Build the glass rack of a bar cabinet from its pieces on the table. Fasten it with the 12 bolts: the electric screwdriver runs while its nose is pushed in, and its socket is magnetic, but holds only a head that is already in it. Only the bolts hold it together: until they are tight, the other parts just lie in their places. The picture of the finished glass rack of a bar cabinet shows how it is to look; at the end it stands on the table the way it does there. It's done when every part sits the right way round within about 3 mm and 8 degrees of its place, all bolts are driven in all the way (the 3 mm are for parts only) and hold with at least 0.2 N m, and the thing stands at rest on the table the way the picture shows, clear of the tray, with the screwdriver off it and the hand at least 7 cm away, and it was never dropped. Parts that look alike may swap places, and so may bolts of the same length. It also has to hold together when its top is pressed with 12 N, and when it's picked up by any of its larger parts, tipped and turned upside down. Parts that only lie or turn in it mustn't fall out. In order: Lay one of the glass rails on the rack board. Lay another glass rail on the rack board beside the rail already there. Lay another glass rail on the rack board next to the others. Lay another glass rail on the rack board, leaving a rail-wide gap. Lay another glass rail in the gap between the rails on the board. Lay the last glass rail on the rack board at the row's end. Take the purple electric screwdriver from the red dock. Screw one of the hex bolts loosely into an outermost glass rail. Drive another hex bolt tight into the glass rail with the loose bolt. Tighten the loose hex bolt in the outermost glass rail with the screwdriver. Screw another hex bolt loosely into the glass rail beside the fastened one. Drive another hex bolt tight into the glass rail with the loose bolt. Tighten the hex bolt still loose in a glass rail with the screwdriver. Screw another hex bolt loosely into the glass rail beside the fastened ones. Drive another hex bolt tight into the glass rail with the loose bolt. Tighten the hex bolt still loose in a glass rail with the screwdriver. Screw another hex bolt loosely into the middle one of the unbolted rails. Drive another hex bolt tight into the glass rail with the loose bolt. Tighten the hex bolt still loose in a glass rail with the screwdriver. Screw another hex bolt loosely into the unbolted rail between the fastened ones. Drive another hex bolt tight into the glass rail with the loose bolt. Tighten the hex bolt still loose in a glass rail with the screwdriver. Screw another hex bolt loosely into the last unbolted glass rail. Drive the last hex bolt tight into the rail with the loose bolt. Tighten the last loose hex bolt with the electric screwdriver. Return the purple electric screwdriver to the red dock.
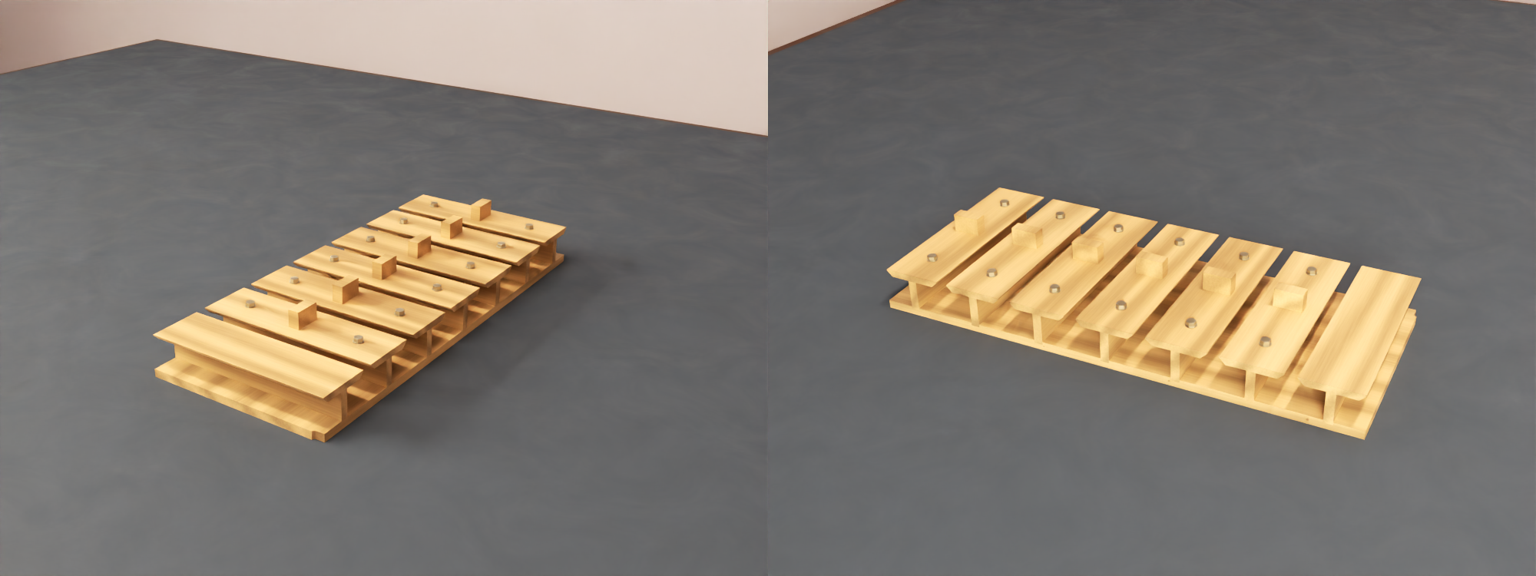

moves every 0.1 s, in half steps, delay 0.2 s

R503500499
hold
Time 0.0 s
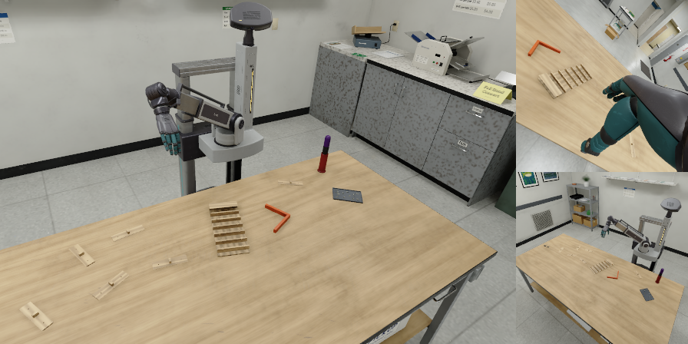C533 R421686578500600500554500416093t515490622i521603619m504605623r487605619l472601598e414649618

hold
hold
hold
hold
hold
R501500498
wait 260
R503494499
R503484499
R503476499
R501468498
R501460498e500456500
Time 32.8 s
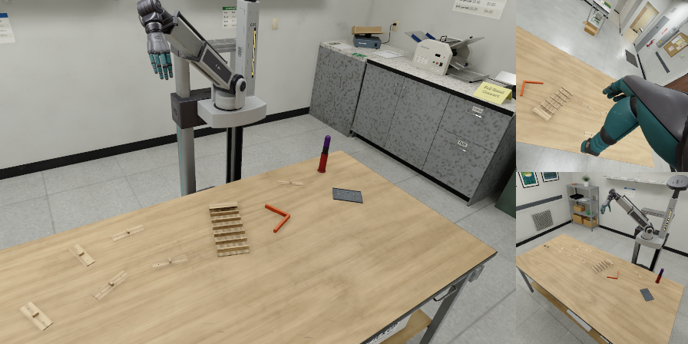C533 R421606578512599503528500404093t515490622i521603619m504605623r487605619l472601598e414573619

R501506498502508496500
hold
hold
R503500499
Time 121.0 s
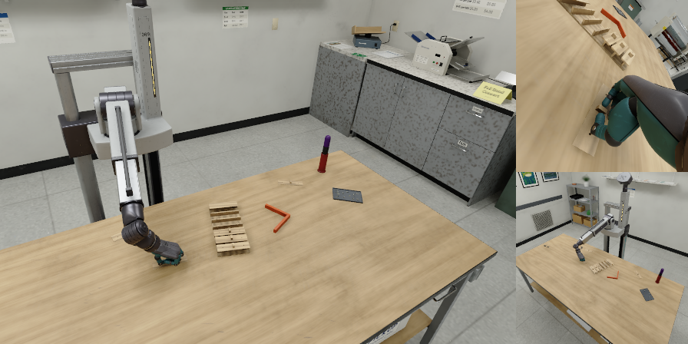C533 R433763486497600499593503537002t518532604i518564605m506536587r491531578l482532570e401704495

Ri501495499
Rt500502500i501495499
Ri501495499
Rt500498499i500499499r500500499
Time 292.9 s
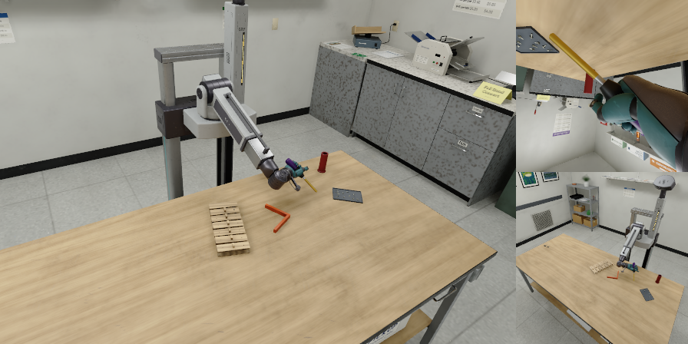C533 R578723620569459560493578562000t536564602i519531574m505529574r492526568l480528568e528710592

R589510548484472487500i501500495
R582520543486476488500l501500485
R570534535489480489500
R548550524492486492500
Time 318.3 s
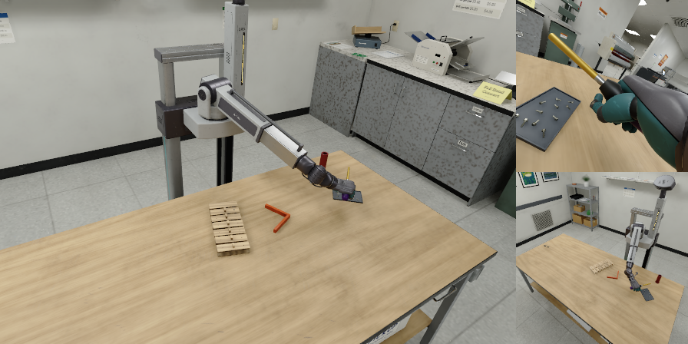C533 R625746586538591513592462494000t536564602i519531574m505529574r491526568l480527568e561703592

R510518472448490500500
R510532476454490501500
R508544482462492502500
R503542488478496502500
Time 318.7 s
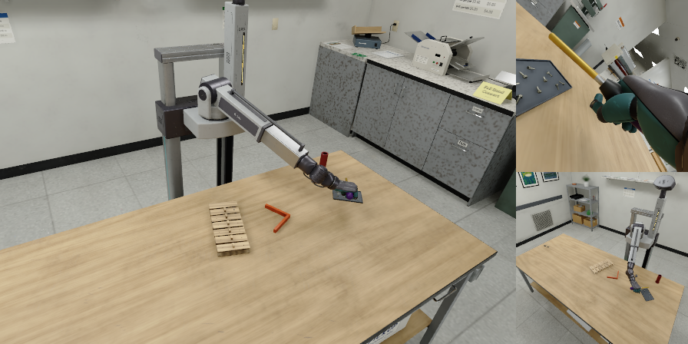C533 R627749578540589480591463517000t536564602i519532574m505529574r491526568l480527568e564707595

R498534495r500501494
R499518497498500499500i501499495
hold
hold
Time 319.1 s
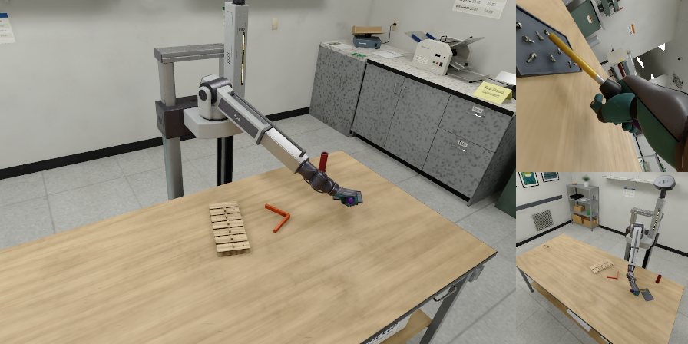C533 R628758576541586468591466525000t536564602i519532574m505529574r491526568l480527568e565714595

hold
R498498499502500501500
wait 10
Rr501500494
Rl503501486
hold
hold
hold
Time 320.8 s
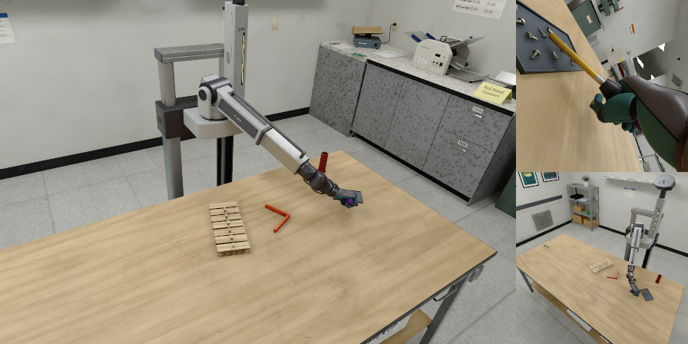C533 R628758576541586469591466525000t536564602i519531573m505529574r492526568l480528568e565714595

Rr499501494l502501486
hold
hold
hold
hold
Rl501501486
hold
hold
hold
Rr500500494
hold
hold
Ri501499496l502501486
hold
hold
hold
Rl502500485
hold
hold
hold
hold
hold
hold
hold
hold
hold
hold
Rl503501485
hold
hold
hold
Rl502500485
hold
hold
Rr500501495
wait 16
Rr500500494
hold
hold
hold
hold
hold
R498496499501500503500
R494488500505502509500
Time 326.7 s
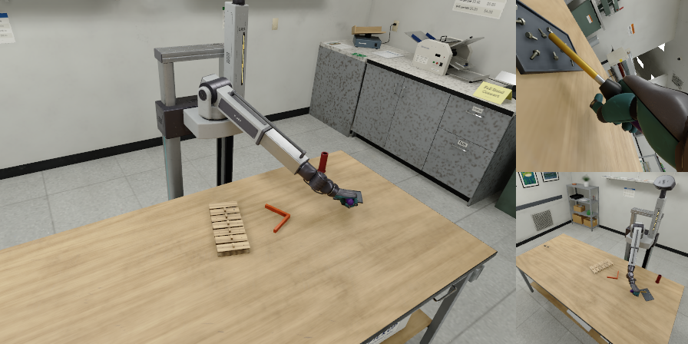C533 R628758576541586469591466525000t536564602i519531574m505529574r492526568l480528568e565714595

R490482498508504518500i500500495
R486484498507508529500
R482492497508514538500
R482500497504520536500
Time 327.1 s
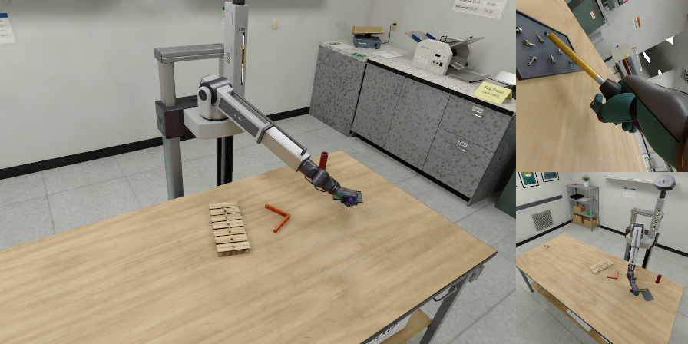C533 R626756576528592471595477521000t536564602i519532573m505529574r492526568l480528568e567707595

R484506498500520530500i501499496
R490514498499514519500
R498518499499506508500
R500512500
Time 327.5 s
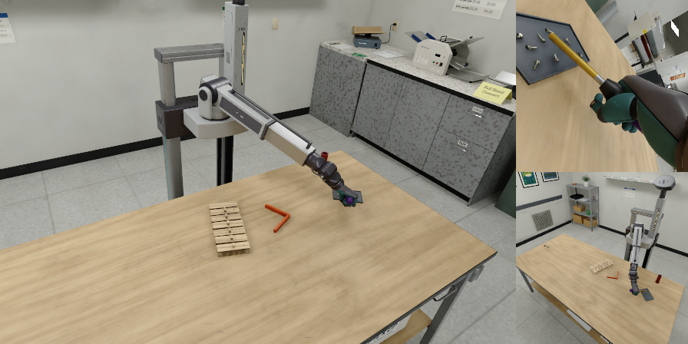C533 R622758575504595470600498508000t536564602i519532573m505529574r492526568l480528568e573703598

hold
Rr500501495
hold
hold
hold
hold
hold
hold
Ri501499496
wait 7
Rl502500486
Rr500500494
hold
Ri502498496
hold
hold
Ri501499496
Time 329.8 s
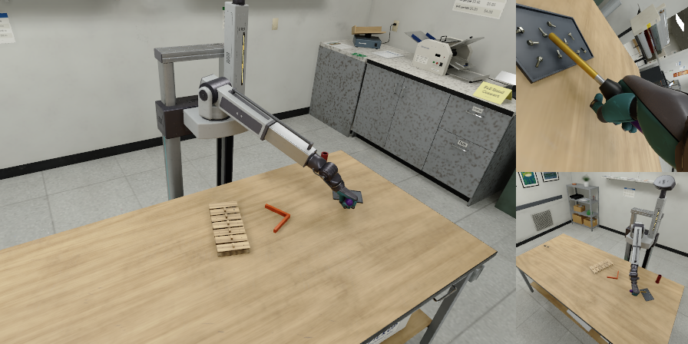C533 R622760576503595470600499508000t536564602i519531574m505529574r491526568l480527568e573704598

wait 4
Rr499501494
Ri500499496
hold
hold
Rl502501485
hold
hold
Rr500501495
Ri501500495
hold
hold
hold
Ri501499496r500500494
Rl503501485
hold
hold
hold
Rl502500485
hold
hold
hold
Rr501501495
hold
hold
hold
Rr500500494
hold
Rr499500494
hold
R500504500
R499510502
R500508504
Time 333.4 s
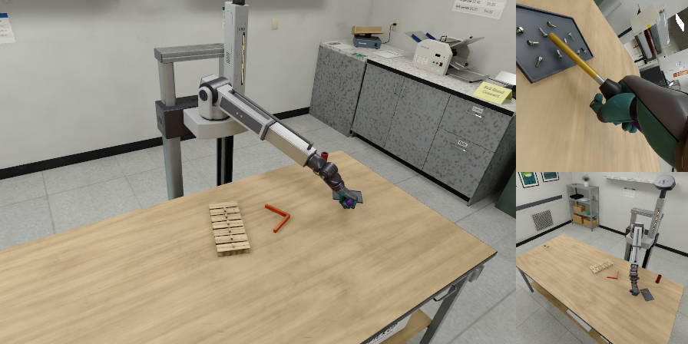C533 R622761576503595470600499508000t536564602i519532573m505529574r492526568l480527568e573705598

R500504504
R498502504
R498500506
R500498506
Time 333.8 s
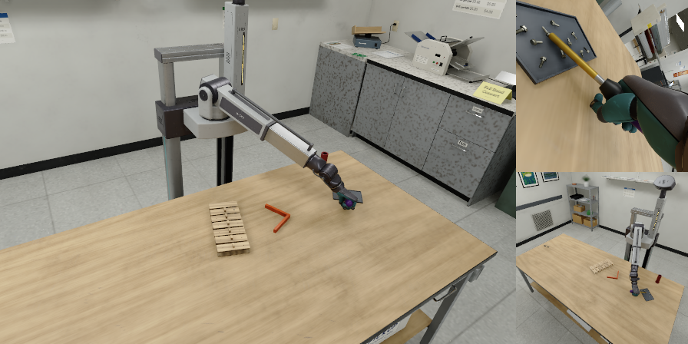C533 R622762577503595470600499508000t536564602i519532573m505529574r492526568l480527568e573706599

R501498509
R502498512
R501498513r500501495
R501498513
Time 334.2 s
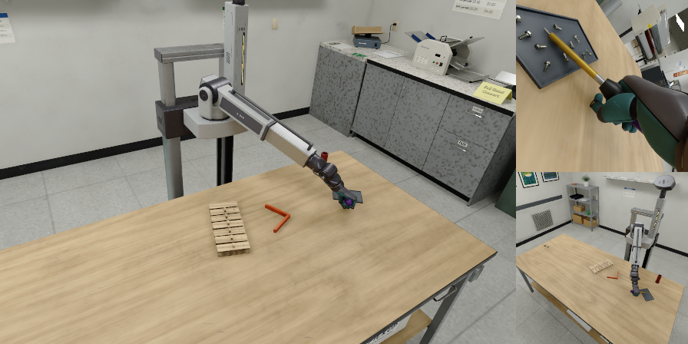C533 R623763579503595470600499508000t536564602i519532573m505529574r492526568l480527568e574706601

R502496512
R502496512
R500498511l502501486
hold
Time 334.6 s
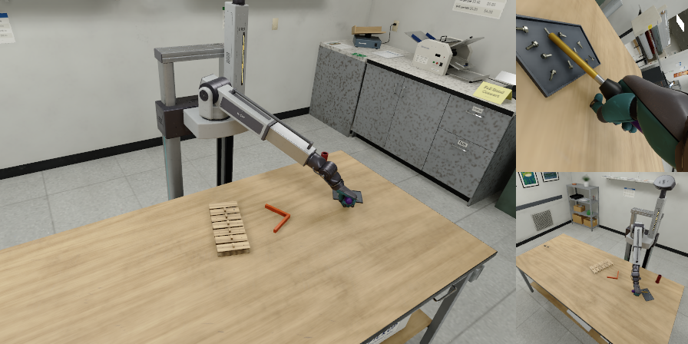C533 R623762582503595470600499508000t536564602i519532573m505529574r492526568l480527568e574706604

R500498500
hold
hold
hold
Rr500500494
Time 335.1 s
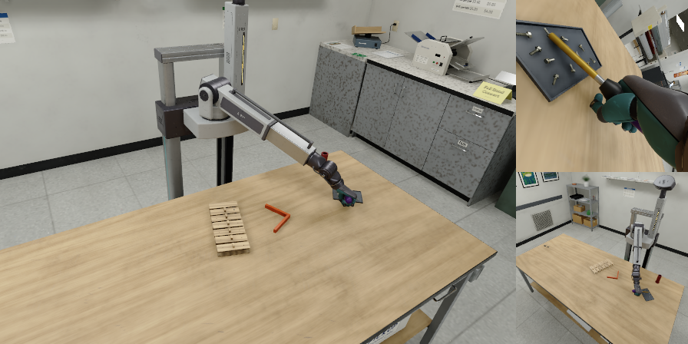C533 R623763583503595470600499508000t536564602i519531574m505529574r492526568l480528568e574706604

hold
hold
hold
hold
hold
hold
Ri501498497
hold
hold
hold
hold
Ri500499496l502500485
hold
hold
hold
hold
Ri501500496
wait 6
Rl503501485
hold
hold
hold
hold
hold
Rl502500486
hold
hold
Ri502499496r500501495
hold
hold
hold
hold
Ri501499496
hold
hold
hold
Ri500499496
hold
hold
hold
Rr499500494
hold
hold
hold
Rl502501486
R497498497
R495498496500502504500r500500494
R494500498503504508500
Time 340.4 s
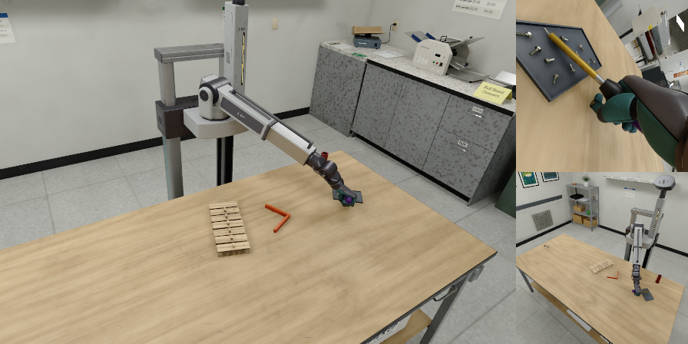C533 R623763583503595470600499508000t536564602i519531573m505529574r491526568l480528568e574706604

R494500500502504510500
R494500500502504512500
R496500500
R497498501501502503500r501501495
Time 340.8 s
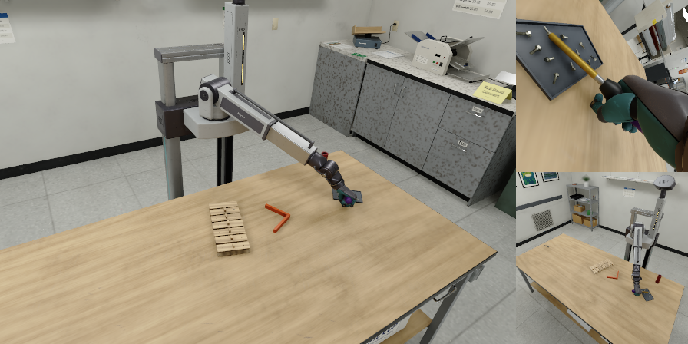C533 R622763582497596471600505505000t536564602i519531573m505529574r491526568l480528568e576705604

R498498504
R500498504499500502500
Ri501499497
R501498503
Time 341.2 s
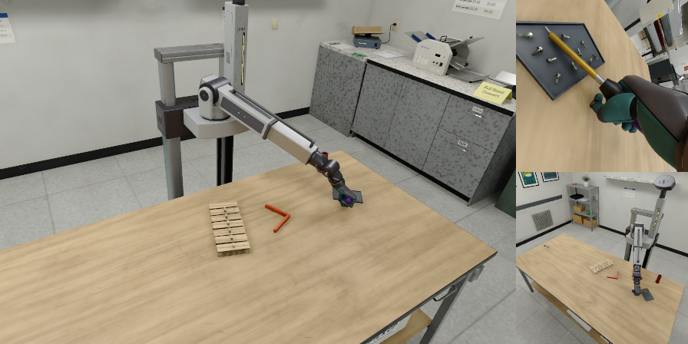C533 R621763583494596472600508504000t536564602i519531573m505529574r492526568l480528568e577705605

R501498503
Rr499500494
R499498502
R501498503
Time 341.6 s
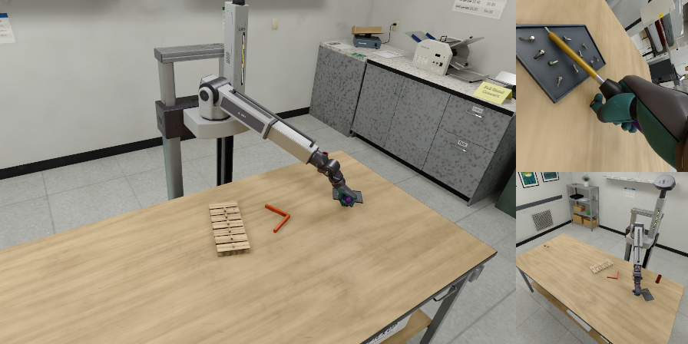C533 R622763584493596472600508504000t536564602i519531574m505529574r492526568l480528568e577704605

hold
hold
hold
hold
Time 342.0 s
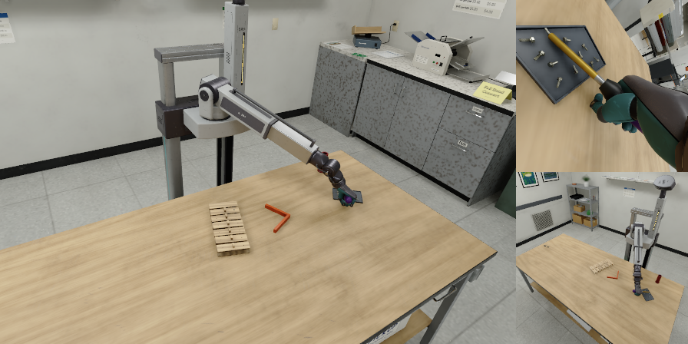C533 R622763584493596472600508504000t536564602i519531574m505529574r491526568l480528568e577704605

Ri501499496
hold
R499498502498500499500
hold
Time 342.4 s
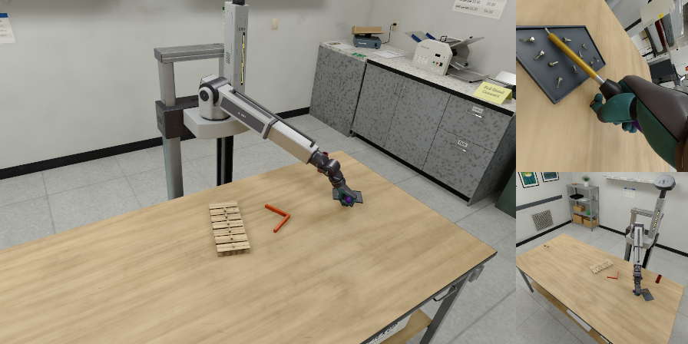C533 R622763584493596472600508504000t536564602i519531574m505529574r491526568l480528568e577704605

hold
Rr501501495
hold
hold
hold
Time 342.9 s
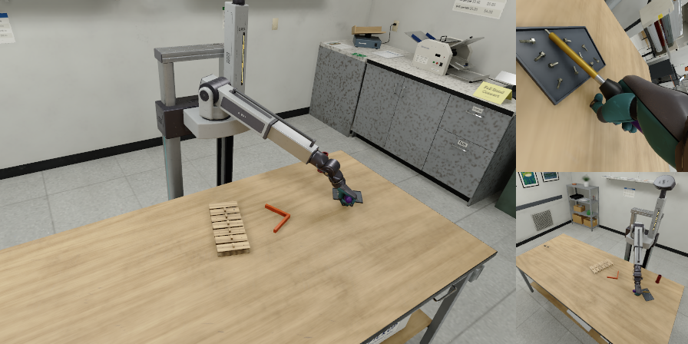C533 R622763584494596472600508504000t536564602i519531574m505529574r492526568l480528568e577704606

hold
Rr500500494
hold
Rr499500494
hold
hold
hold
hold
Ri501500496
hold
hold
hold
Ri501499496
hold
Rr500501495
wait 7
Rl502500485
Rr501500494
hold
hold
hold
hold
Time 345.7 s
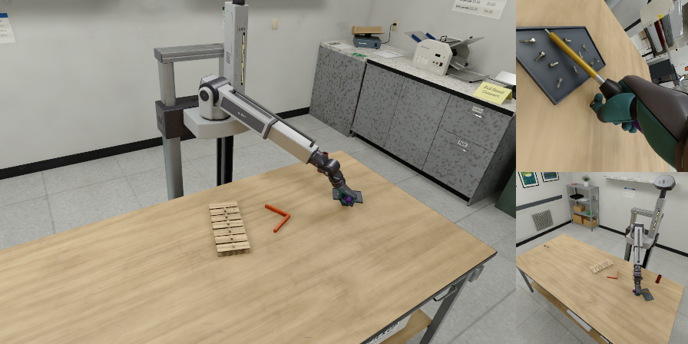C533 R622763584494596472600508504000t536564602i519531573m505529574r492526568l480527567e577704606

Rr500500494
Ri500498496
Rr499500495l503501485
hold
hold
hold
Rl502501486
Ri501499497
Rr500501495
hold
hold
hold
hold
Ri501500496
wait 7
Rl502500486
hold
hold
hold
R499496497
R500490496
R499474493r500500494
R496456494
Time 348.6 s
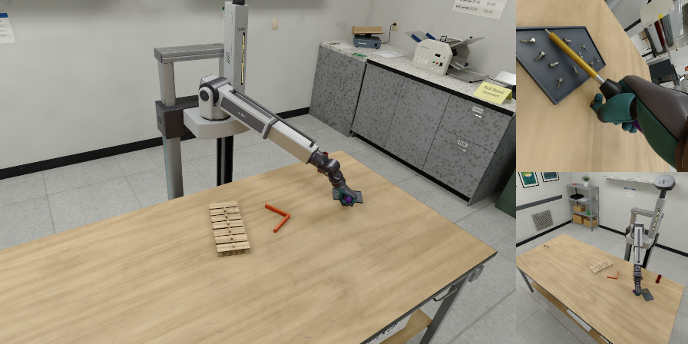C533 R622763584494596472600508504000t536564602i519532573m505529574r492526568l480527568e577704606

R479440493498502504500i502499497
R456432492498506510500
R432440491496508514500
R413460490497512518500l502501486
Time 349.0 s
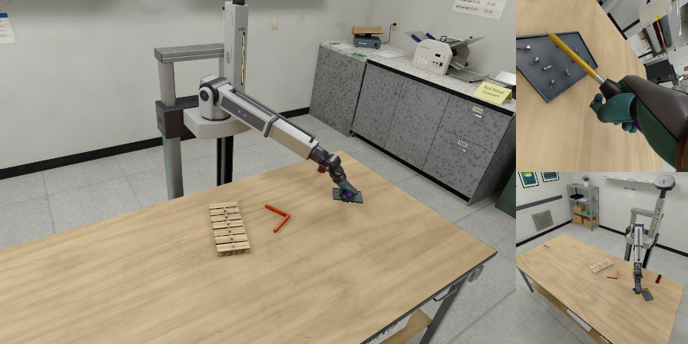C533 R619753583491595470599510503000t536564602i519532574m505529574r492526568l480527568e574693606

R403474488496514520500
R401476487493516521500i501499496
R401476487493518521500
R401478487493518523500i500499496
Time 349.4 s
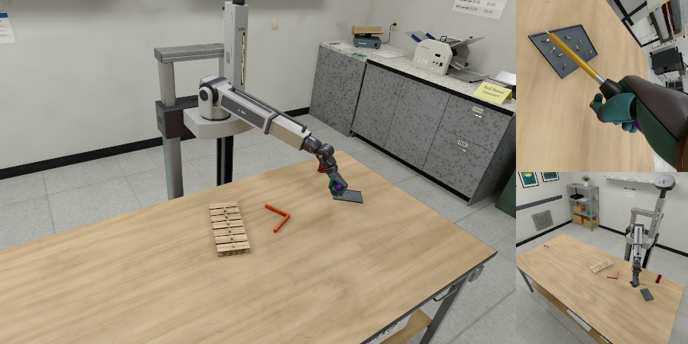C533 R599744581477592469597522494000t536564602i520531574m505529574r492526568l480528568e562685608

R401480487493518523500
R401480487491520522500
R401480487491522522500
R401480487491522522500
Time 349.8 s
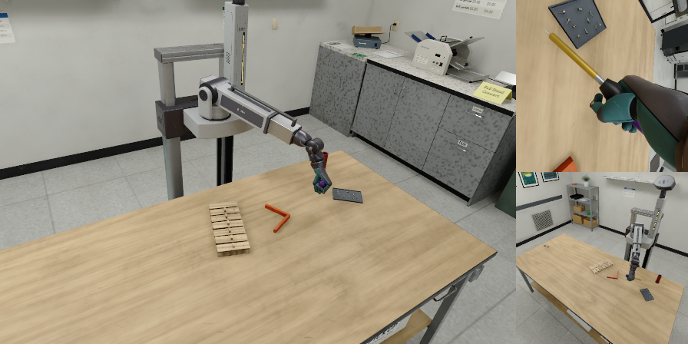C533 R577739578459585468591536479000t536564602i519531574m505529574r492526568l480528568e551681611

R400478487489524521500
R402478485489524521500
R402478485489524521500
R400478485489526521500
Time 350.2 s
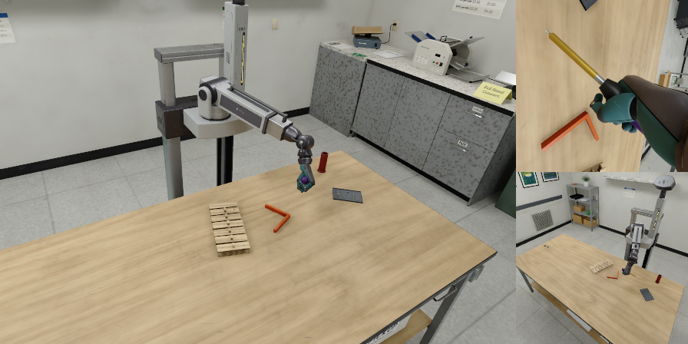C533 R555735576441575470580546461000t536564602i519531574m505529574r492526568l480528568e541678613

R400478485486528522500
R402480485486528522500l503501485
R402480485485528522500
R402480485485530522500
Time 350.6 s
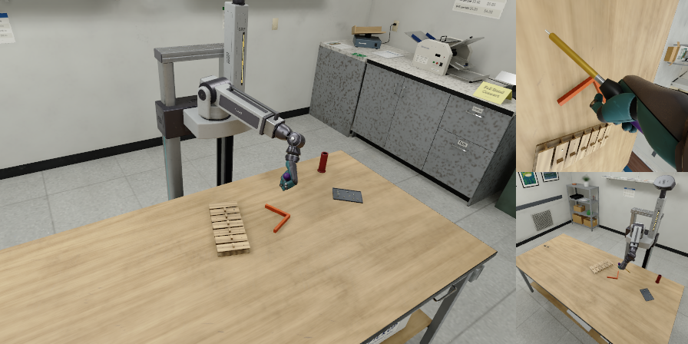C533 R532730573426562476562553442000t536564602i519531574m505529574r492526568l480528568e532677613

R401480483485530522500
R401482483484530524500
R401484483484532524500r500501495l502500486
R399484482482534523500
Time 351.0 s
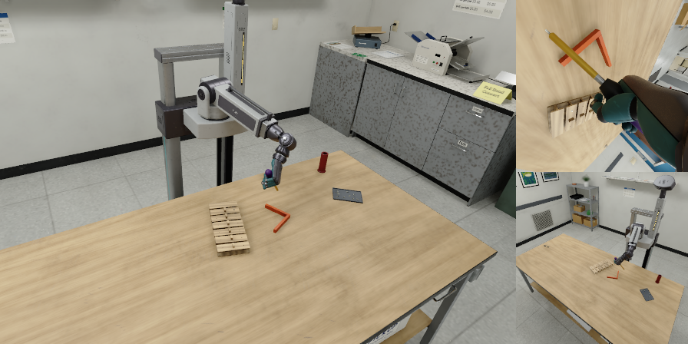C533 R510725570413548488539552424000t536564602i519531574m505529574r492526568l481528568e523679611

R401482483482534523500
R401482483481534525500
R401482483481534525500
R399482482481534525500
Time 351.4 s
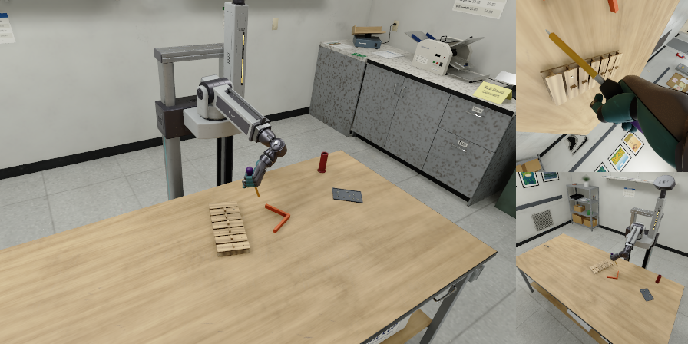C533 R488720567405532506510545411000t536564602i519531574m505529574r492526568l480528568e515684605

R399480482480536527500
R399480482479536526500
R414492484482530523500
R436510487488522519500
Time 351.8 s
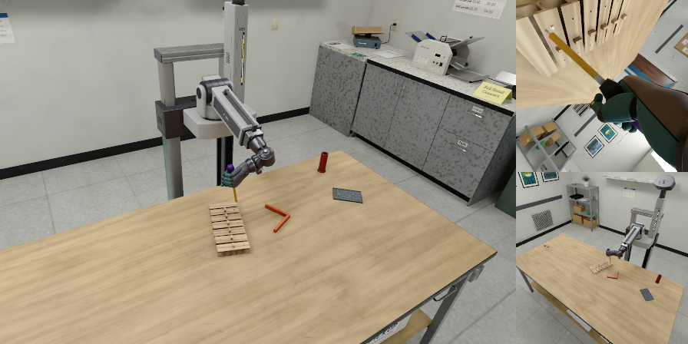C533 R466715565406517528478530407000t536564602i519531574m505529574r492526568l480528568e504689594

R464520492494512510500
R486522496497504503500
R499516497
R501508498500500500500
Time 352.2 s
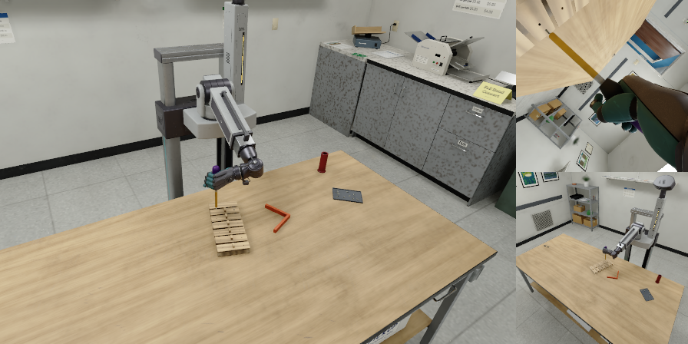C533 R454717563409510540462519410000t536564602i519531574m505529574r492526568l480528568e499696588

hold
Rr500500494
hold
hold
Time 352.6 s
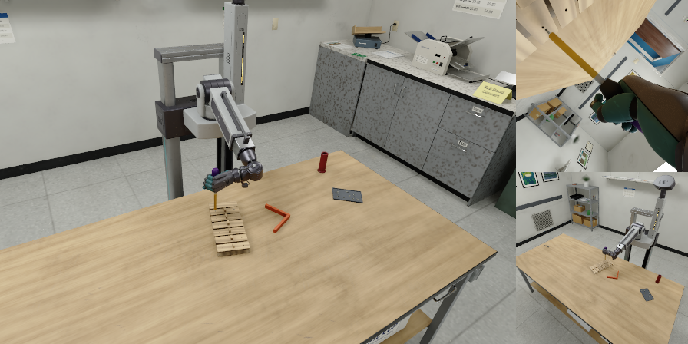C533 R454719563409509540462519410000t536564602i519531574m505529574r492526568l480528567e499697588

hold
Rl502501486
hold
hold
hold
Rr499500495
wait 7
Rr500501495
hold
